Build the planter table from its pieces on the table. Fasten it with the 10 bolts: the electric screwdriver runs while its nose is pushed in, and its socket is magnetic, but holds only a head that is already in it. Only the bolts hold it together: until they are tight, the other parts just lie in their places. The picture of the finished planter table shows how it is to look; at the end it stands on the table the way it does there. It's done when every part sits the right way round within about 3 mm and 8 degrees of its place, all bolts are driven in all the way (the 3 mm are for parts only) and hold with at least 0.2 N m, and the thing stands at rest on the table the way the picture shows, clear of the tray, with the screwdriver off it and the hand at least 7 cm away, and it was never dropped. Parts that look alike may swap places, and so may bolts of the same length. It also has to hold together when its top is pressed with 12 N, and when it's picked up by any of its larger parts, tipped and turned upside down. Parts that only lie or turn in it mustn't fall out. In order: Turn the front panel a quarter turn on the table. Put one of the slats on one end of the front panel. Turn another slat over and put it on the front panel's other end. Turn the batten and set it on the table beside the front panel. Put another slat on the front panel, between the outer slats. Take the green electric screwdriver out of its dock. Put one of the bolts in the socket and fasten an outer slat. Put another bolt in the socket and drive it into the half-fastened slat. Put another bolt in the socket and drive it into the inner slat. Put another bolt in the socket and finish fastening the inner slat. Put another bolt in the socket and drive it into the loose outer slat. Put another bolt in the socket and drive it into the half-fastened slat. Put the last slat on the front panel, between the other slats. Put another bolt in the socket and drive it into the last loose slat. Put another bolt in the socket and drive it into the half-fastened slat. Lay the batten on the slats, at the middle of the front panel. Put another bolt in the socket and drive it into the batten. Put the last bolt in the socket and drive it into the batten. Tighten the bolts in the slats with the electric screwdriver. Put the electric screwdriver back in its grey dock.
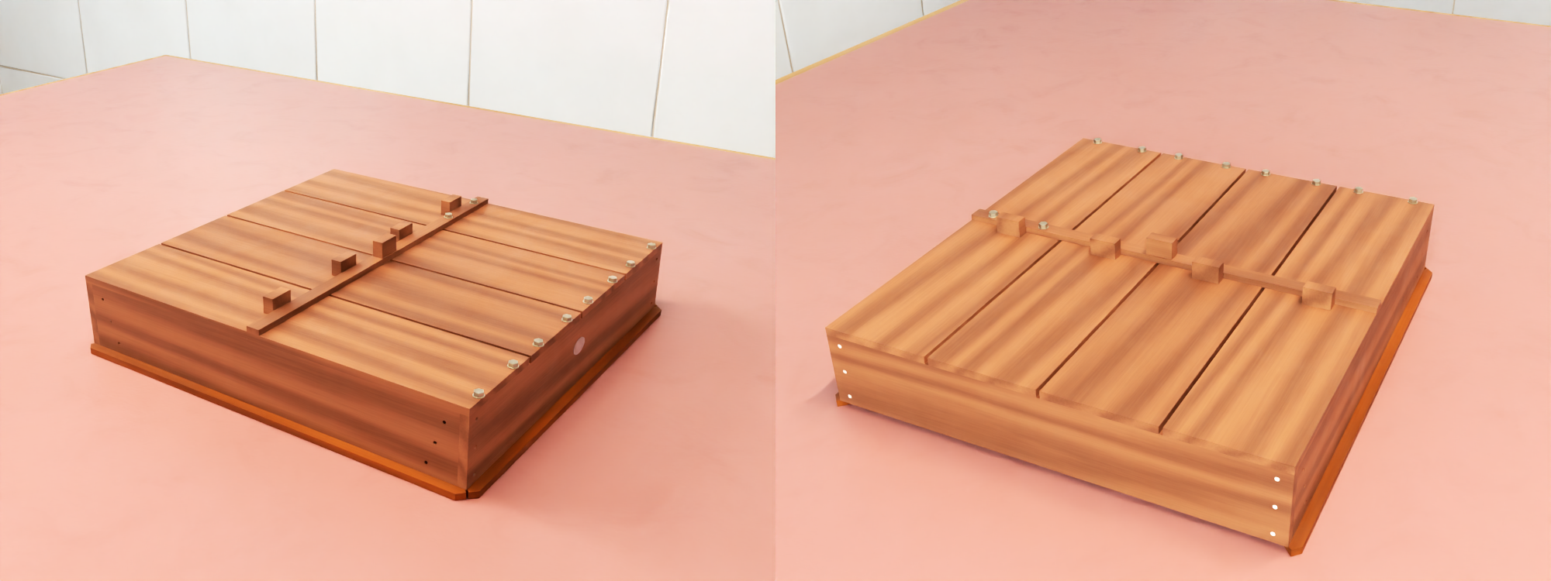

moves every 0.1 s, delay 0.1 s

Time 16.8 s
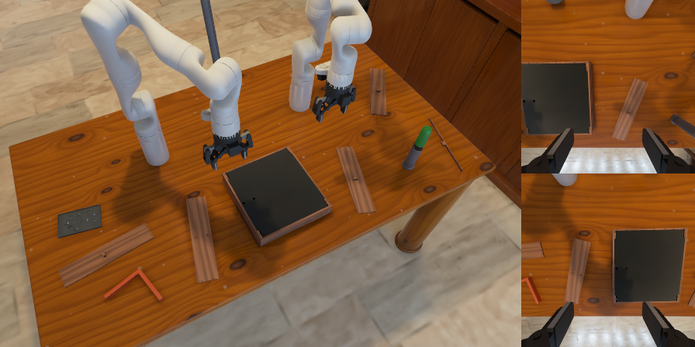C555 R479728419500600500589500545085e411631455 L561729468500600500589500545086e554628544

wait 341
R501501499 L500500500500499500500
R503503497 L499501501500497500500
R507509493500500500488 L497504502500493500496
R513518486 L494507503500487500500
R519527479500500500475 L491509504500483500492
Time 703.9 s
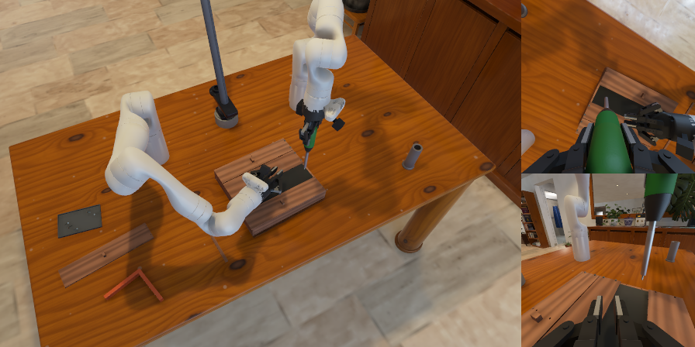C555 R517773442555529578581502442021e420694387 L544736448497600498445497416038e557632525

R507504468489516511508 L519524498500500499500
R509503467489518511500 L509515498
R508505467489519510503e497463521 L503508499
R507506473491516507500
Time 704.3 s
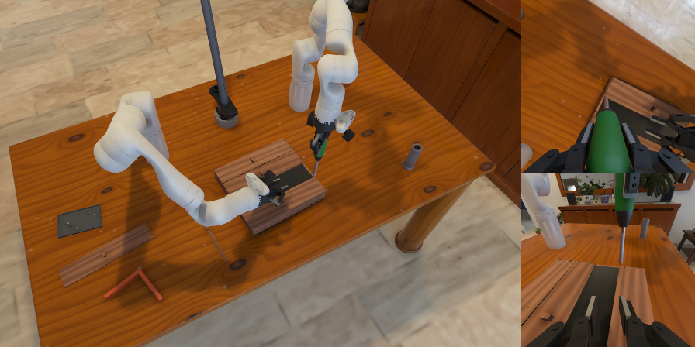C555 R520775428565549558565503424034e417679394 L551745448498600498445497416038e561634521

R505508481493513505500
R502508488496508503500
R501504495498503501500
R500502498499501500500
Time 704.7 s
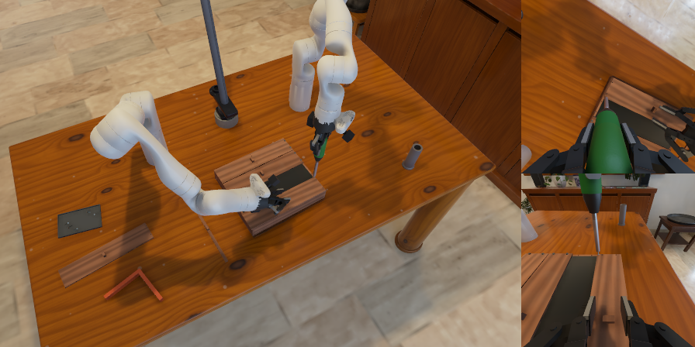C555 R522778421570557543552501415034e416672398 L551746448498600498445497416038e561634521

hold
hold
R501500501
hold
hold
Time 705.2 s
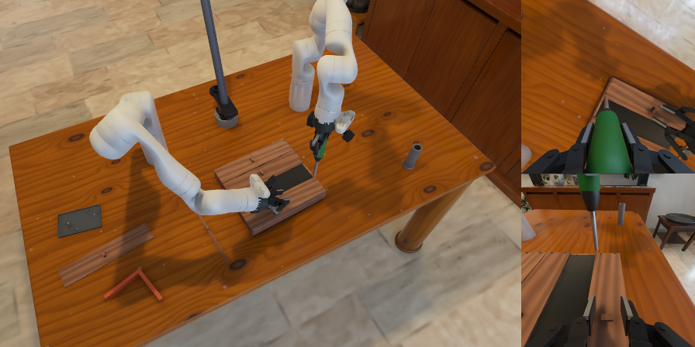C555 R522778421570558542551500414034e416672398 L551745448498600498445497416038e561634521

hold
hold
hold
hold
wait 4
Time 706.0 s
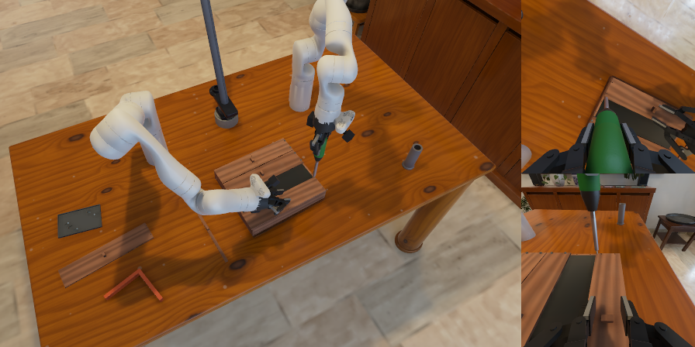C555 R522778421570557542552500414034e416672398 L551745448498600498445497416038e561634521

hold
hold
hold
hold
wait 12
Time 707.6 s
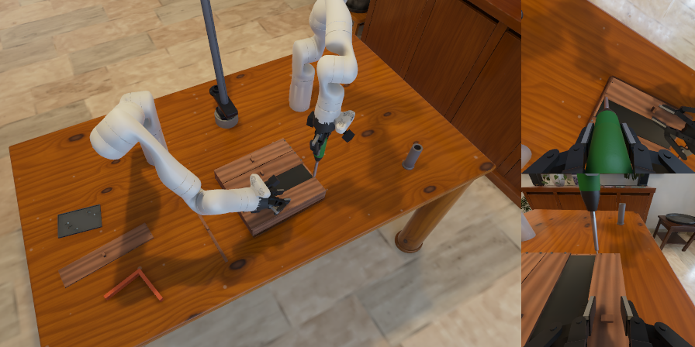C555 R522778421570557542552500414034e416672398 L551745448498600498445497416038e561634521

hold
hold
hold
hold
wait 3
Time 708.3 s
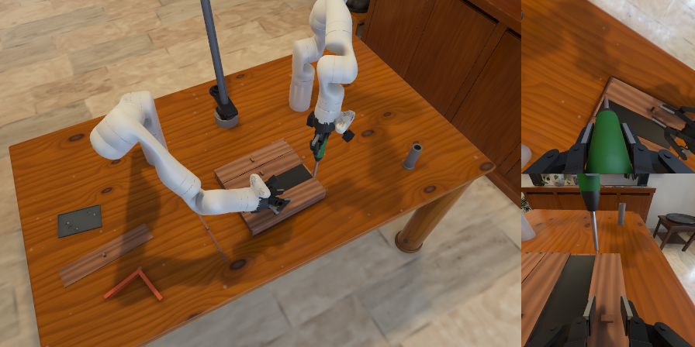C555 R522778421570557542552500414034e416672398 L551745448498600498445497416038e561634521

hold
hold
hold
hold
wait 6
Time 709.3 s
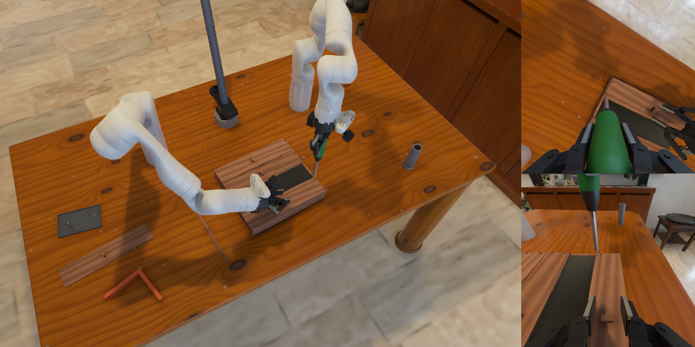C555 R522778421570557542552500414034e416672398 L551745448498600498445497416038e561634521

hold
hold
hold
hold
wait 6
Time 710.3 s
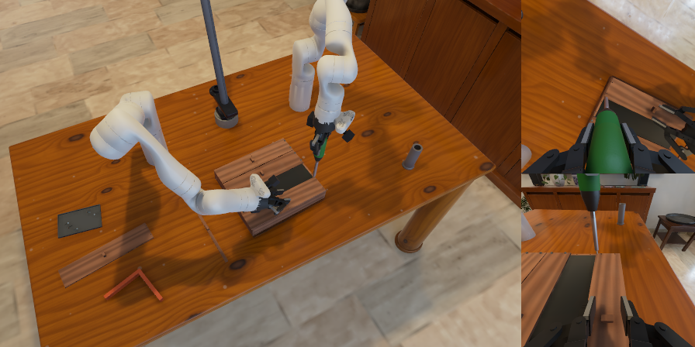C555 R522778421570557542552500414034e416672398 L551745448498600498445497416038e561634521

hold
hold
hold
hold
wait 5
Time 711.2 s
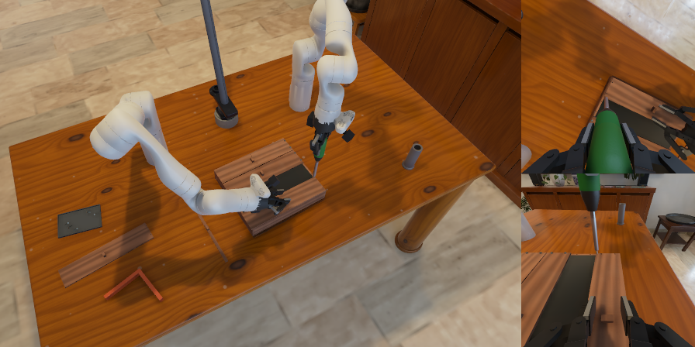C555 R522778421570557542552500414034e416672398 L551745448498600498445497416038e561634521

hold
hold
hold
hold
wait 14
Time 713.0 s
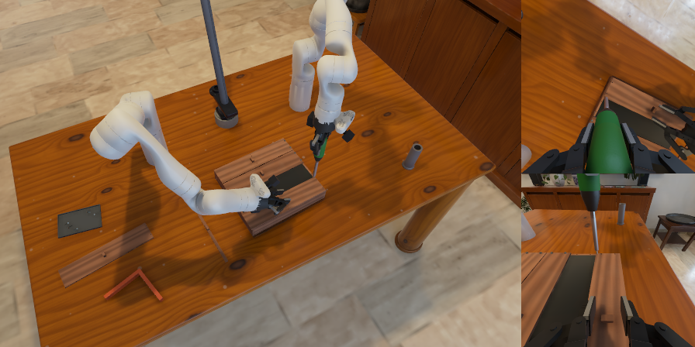C555 R522778421570557542552500414034e416672398 L551745448498600498445497416038e561634521

hold
hold
hold
hold
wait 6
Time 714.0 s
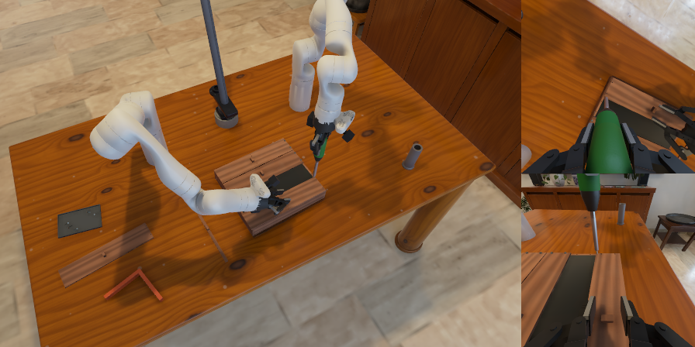C555 R522778421570557542552500414034e416672398 L551745448498600498445497416038e561634521

hold
hold
hold
hold
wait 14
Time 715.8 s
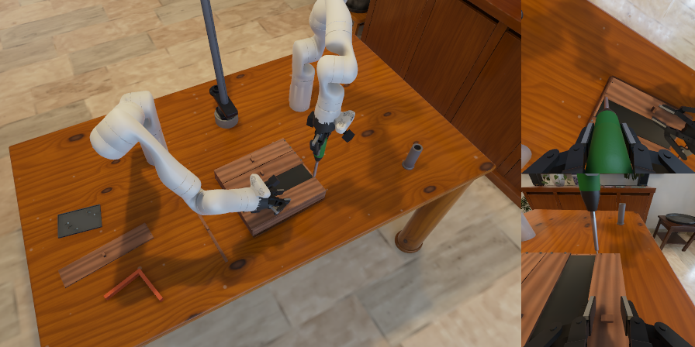C555 R522778421570557542552500414034e416672398 L551745448498600498445497416038e561634521

hold
hold
hold
hold
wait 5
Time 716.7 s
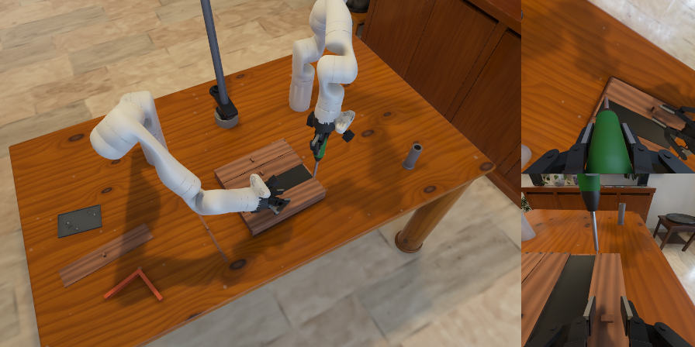C555 R522778421570557542552500414034e416672398 L551745448498600498445497416038e561634521

hold
hold
hold
hold
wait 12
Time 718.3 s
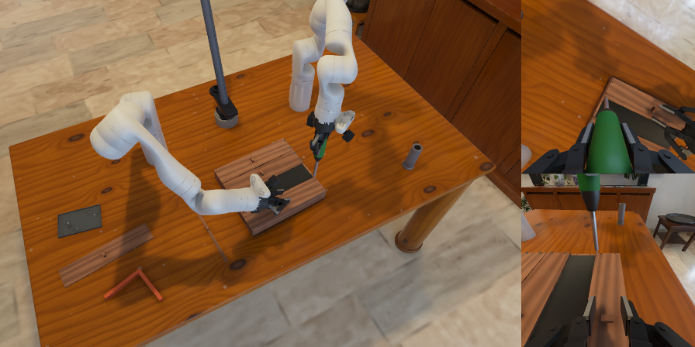C555 R522778421570557542552500414034e416672398 L551745448498600498445497416038e561634521

hold
hold
hold
hold
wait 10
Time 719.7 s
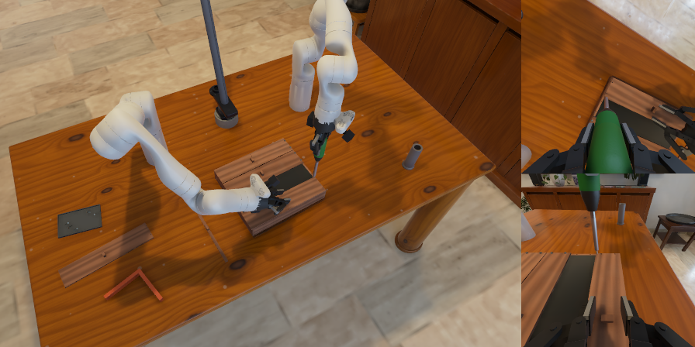C555 R522778421570557542552500414034e416672398 L551745448498600498445497416038e561634521

hold
hold
hold
hold
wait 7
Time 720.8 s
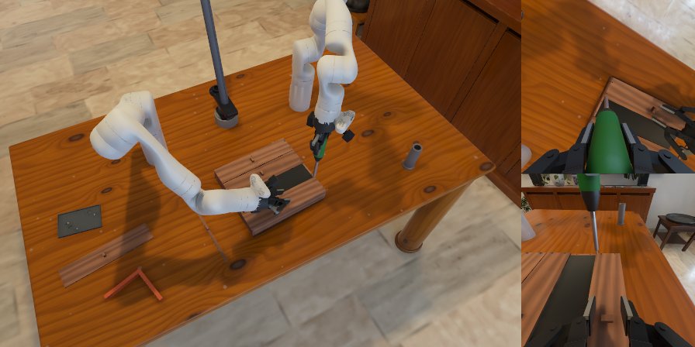C555 R522778421570557542552500414034e416672398 L551745448498600498445497416038e561634521

hold
R499502500 L502500498
R499505500 L504500497
R498509500 L506500496
R498511500 L505500497
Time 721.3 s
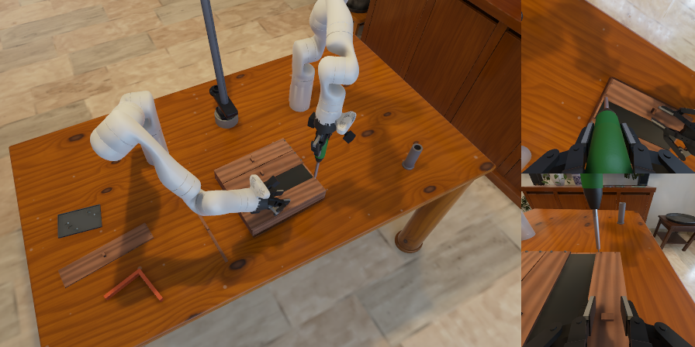C555 R522780421570557542552500414034e416673397 L552746447498600498445497416038e561634520

R499511500 L503501498
R500508500 L501501499
R500505500 L500501500
R500503499 L500501500
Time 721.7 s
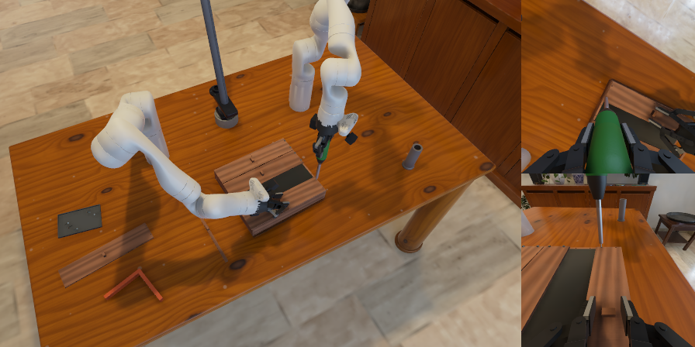C555 R521784421570557542552500414034e416677395 L553746446498600498445497416038e562635519

L500501500
R500501500 L500501500
L500501500
L500501500
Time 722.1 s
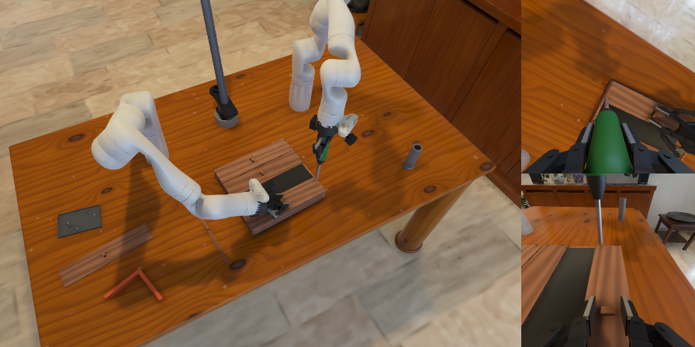C555 R521784421570557542552500414034e416678394 L553747446498600498445497416038e562635519

hold
hold
hold
hold
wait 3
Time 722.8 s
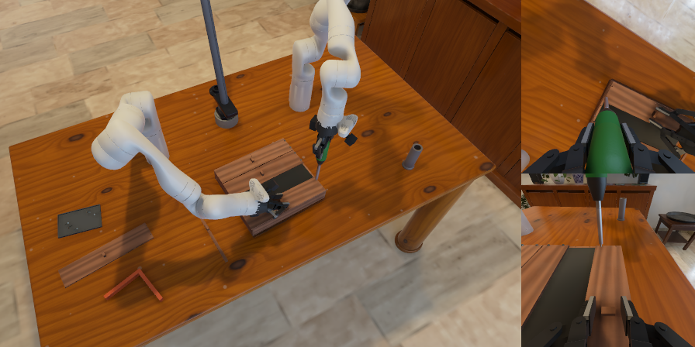C555 R521784421570557542552500414034e416678394 L553748446498600498445497416038e562635519

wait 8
R500500500500500500485
L500499501
L501499501
L501500501
L501501501
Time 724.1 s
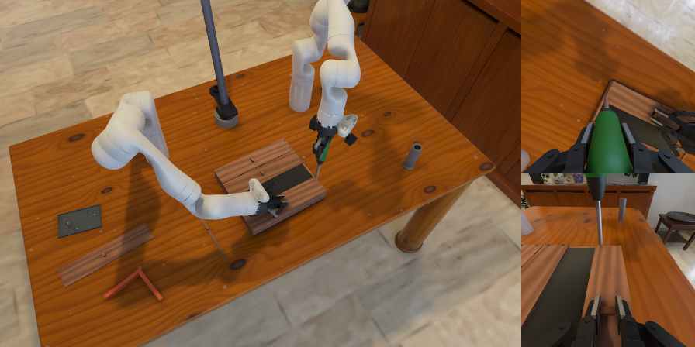C555 R521784421570557542552500414019e416678394 L553748446498600498445497416038e562635519

hold
L500501500
hold
hold
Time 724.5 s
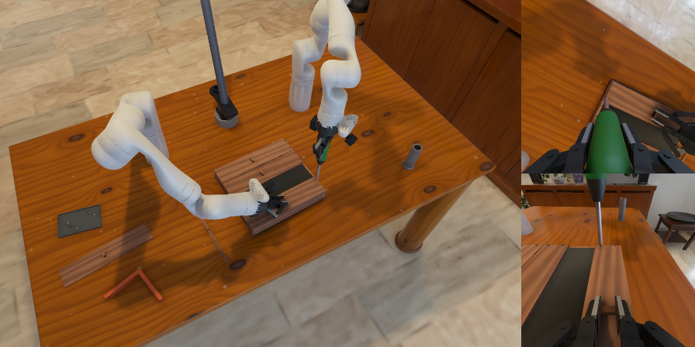C555 R521784421570557542552500414019e416678394 L553748446498600498445497416038e562635519

hold
hold
hold
hold
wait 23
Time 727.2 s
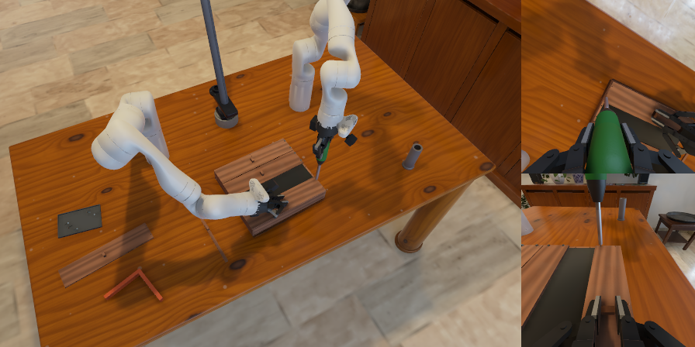C555 R521784421570557542552500414019e416678394 L553748446498600498445497416038e562635519

hold
hold
hold
hold
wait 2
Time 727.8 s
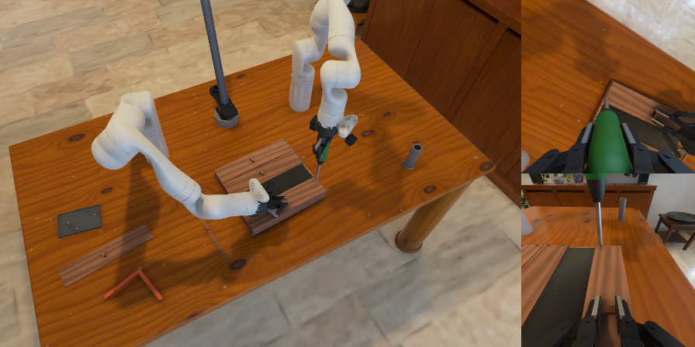C555 R521784421570557542552500414019e416678394 L553748446498600498445497416038e562635519

hold
hold
hold
hold
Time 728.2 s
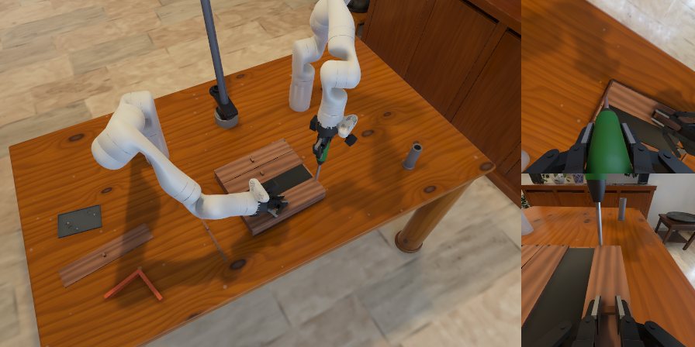C555 R521784421570557542552500414019e416678394 L553748446498600498445497416038e562635519

hold
hold
hold
hold
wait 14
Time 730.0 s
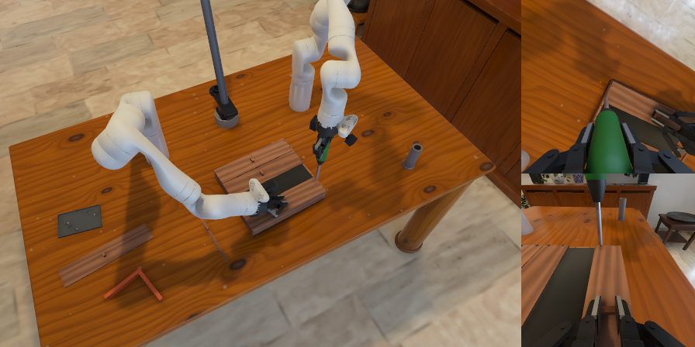C555 R521784421570557542552500414019e416678394 L553748446498600498445497416038e562635519

hold
hold
hold
hold
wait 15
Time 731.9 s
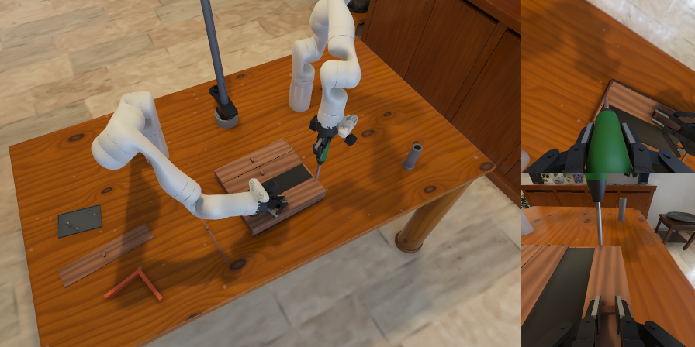C555 R521784421570557542552500414019e416678394 L553748446498600498445497416038e562635519

hold
hold
hold
hold
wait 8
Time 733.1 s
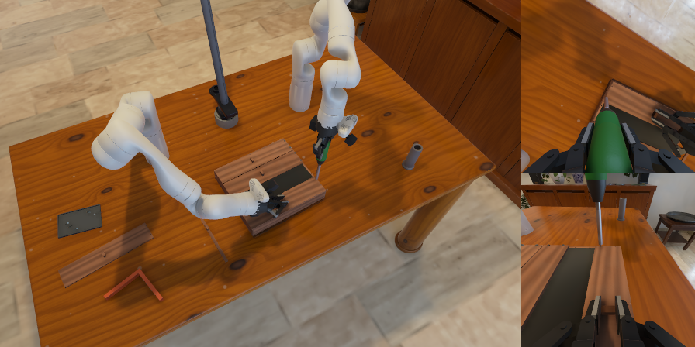C555 R521784421570557542552500414019e416678394 L553748446498600498445497416038e562635519

hold
hold
hold
hold
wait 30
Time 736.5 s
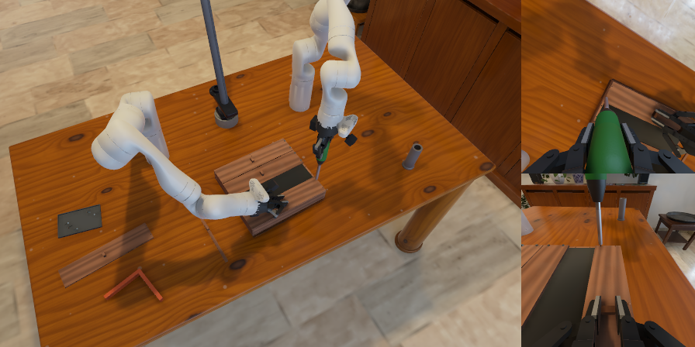C555 R521784421570557542552500414019e416678394 L553748446498600498445497416038e562635519

hold
hold
hold
hold
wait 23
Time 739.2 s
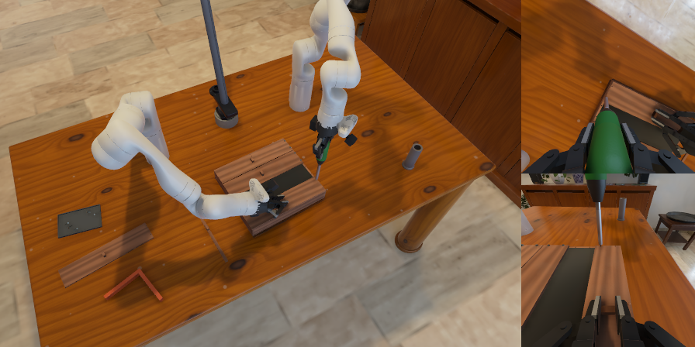C555 R521784421570557542552500414019e416678394 L553748446498600498445497416038e562635519

hold
hold
hold
hold
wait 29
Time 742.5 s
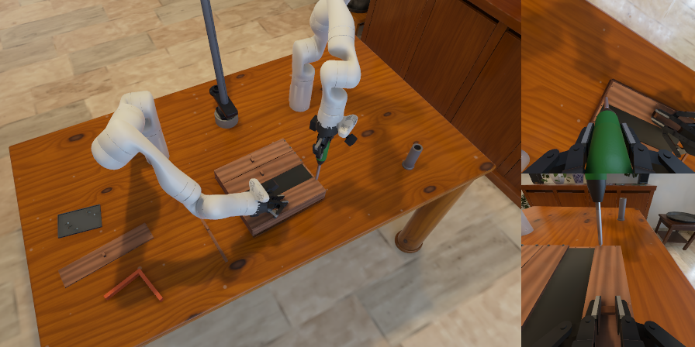C555 R521784421570557542552500414019e416678394 L553748446498600498445497416038e562635519

hold
hold
hold
hold
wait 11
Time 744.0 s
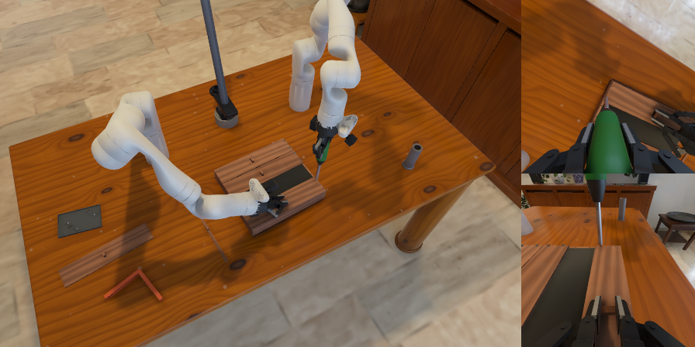C555 R521784421570557542552500414019e416678394 L553748446498600498445497416038e562635519

hold
hold
hold
hold
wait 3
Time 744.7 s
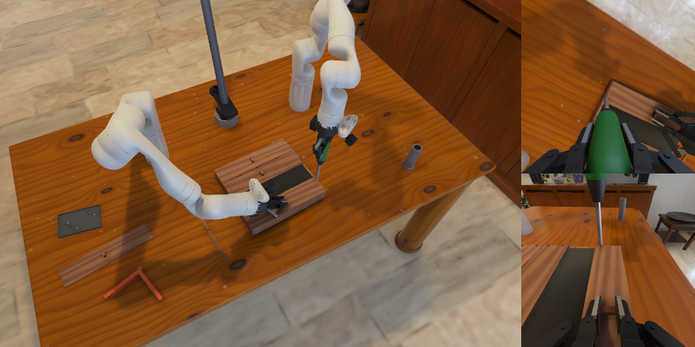C555 R521784421570557542552500414019e416678394 L553748446498600498445497416038e562635519

hold
hold
hold
hold
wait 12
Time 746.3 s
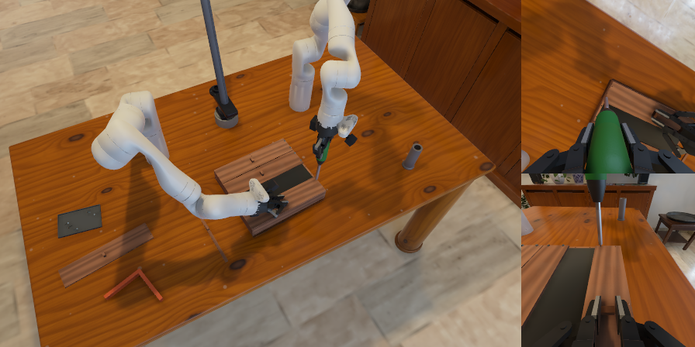C555 R521784421570557542552500414019e416678394 L553748446498600498445497416038e562635519

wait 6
L500499500
L500497500
L501497500
L501497500
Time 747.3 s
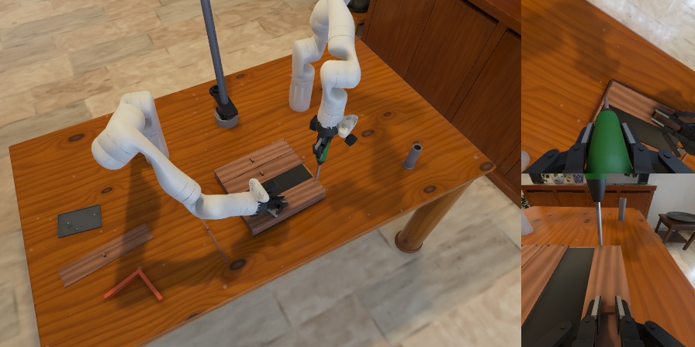C555 R521784421570557542552500414019e416678394 L553748446498600498445497416038e562635519

hold
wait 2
L500500499
hold
L500501500
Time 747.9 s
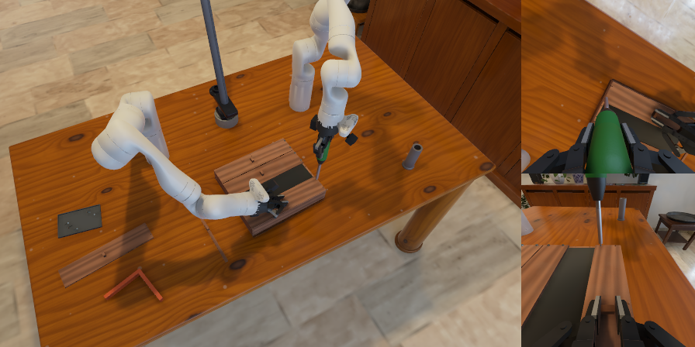C555 R521784421570557542552500414019e416678394 L553748446498600498445497416038e562635519

L500501500
hold
L500501500
hold
hold
